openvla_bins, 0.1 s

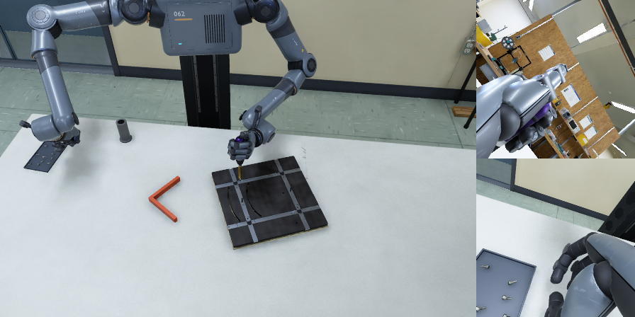R -634 -44 1473, -28 64 72, 36 -62 69, 2, tips 17 33 108, 25 60 109, 6 43 75, -13 41 66. L -47 -46 1239, -92 4 -40, -36 -52 78, 0, tips 69 -94 79, 25 -47 84, 6 -37 73, -13 -38 73. Base. Camera 1087, 0 -69 -73

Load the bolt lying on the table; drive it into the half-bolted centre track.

119 128 131 129 117 112 6 128 128 128 128 128 128 128 128 128 128 128 128 128 129 129 128 128 128 0 128 128 128 128 128 128 128 128 128 128 128 128 128 128 128
